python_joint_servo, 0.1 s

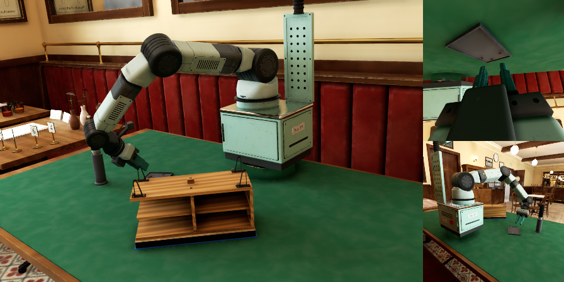R joints 10 73 -31 79 9 72 -43, 336 -301 69, -70 -1 -72, 9 -99 -7, 28. Camera 1178 846 573, -69 -66 -30, -67 74 -8
arm.servo_j([0.169, 1.276, -0.547, 1.384, 0.151, 1.251, -0.752])
arm.gripper.move(0.028)

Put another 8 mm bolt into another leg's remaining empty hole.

arm.servo_j([0.208, 1.343, -0.570, 1.380, 0.161, 1.268, -0.685])
